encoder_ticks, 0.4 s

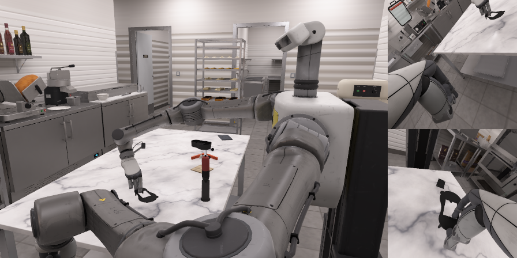R joints 82 26 -96 43 138 -84 -105, 687 -145 869, -5 -10 -99, -65 76 -5, 15, tips 16 28 122, 18 72 123, 7 48 70, -11 46 62. L joints 23 87 -35 118 80 -42 4, 563 421 954, 0 0 -100, -82 57 0, 0, tips 22 -47 87, 19 -51 134, 7 -47 80, -11 -43 71. Torso joints 750. Base. Camera 133 826 1424, 28 -93 -24, -96 -29 0
2986,2347,958,2541,3616,1096,849,15,16,28,122,18,72,123,7,48,70,-11,46,62,2313,3037,1650,3395,2958,1567,2090,0,22,-47,87,19,-51,134,7,-47,80,-11,-43,71,750,0,0,2048

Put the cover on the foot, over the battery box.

3043,2411,1009,2641,3631,1000,870,1,16,33,121,18,68,122,7,48,70,-11,45,62,2312,3038,1650,3396,2957,1567,2091,0,23,-48,87,18,-52,135,7,-47,80,-11,-43,71,750,0,0,2048
